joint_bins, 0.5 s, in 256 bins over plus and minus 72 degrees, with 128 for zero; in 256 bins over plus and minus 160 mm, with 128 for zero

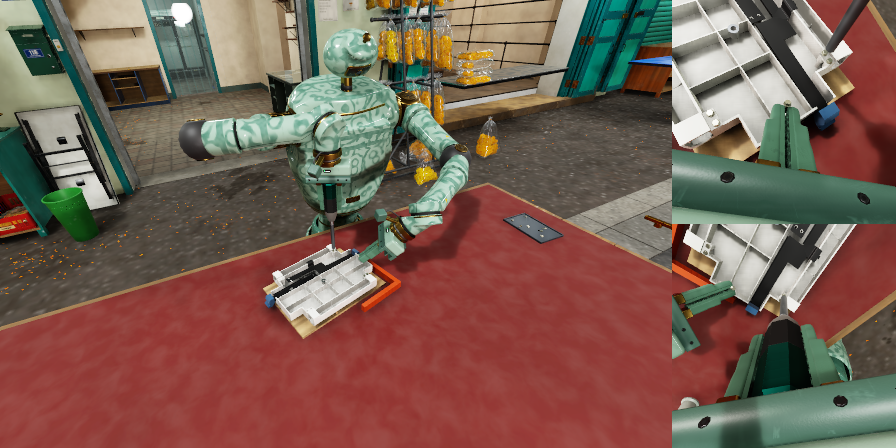R joints 123 51 -94 125 142 -112 -40, 426 -197 195, 0 0 -100, -50 -87 0, 33. L joints 87 3 -86 63 139 -76 129, 502 -138 49, -36 -64 -68, -87 49 0, 2. Torso joints 202. Base. Camera 1079 -452 598, -77 32 -55, 41 91 -5

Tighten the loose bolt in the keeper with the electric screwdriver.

125 129 128 128 124 129 127 0 128 128 128 128 128 128 128 0 128 128 128 128
